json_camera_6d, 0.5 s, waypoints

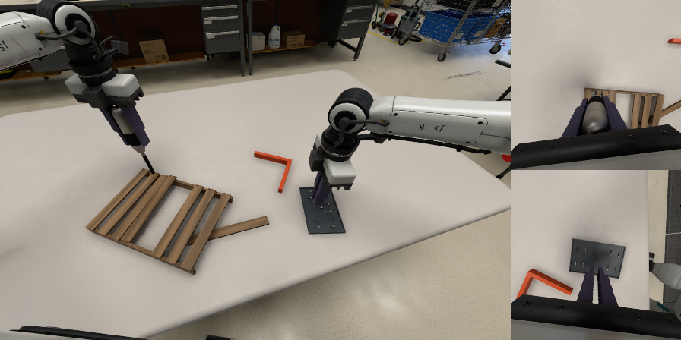R 164 73 543, 1 67 74, 3 74 -67, 10. L -314 -80 544, 1 65 76, 99 9 -9, 36. Base. Head 6 48. Camera 511, 0 -67 -74
{"right": {"position": [0.164, 0.073, 0.543], "rotation": [1.000, -0.026, 0.015, 0.029, 0.740, -0.671], "gripper": 0.010}, "left": {"position": [-0.314, -0.080, 0.544], "rotation": [0.120, -0.753, 0.647, 0.993, 0.085, -0.085], "gripper": 0.036}, "base": [0.000, 0.000, 0.000], "head": [0.111, 0.838]}

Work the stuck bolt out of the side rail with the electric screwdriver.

{"right": {"position": [0.164, 0.073, 0.543], "rotation": [1.000, -0.026, 0.014, 0.029, 0.741, -0.671], "gripper": 0.010}, "left": {"position": [-0.314, -0.080, 0.545], "rotation": [0.119, -0.766, 0.631, 0.992, 0.072, -0.100], "gripper": 0.000}, "base": [0.000, 0.000, 0.000], "head": [0.112, 0.838]}
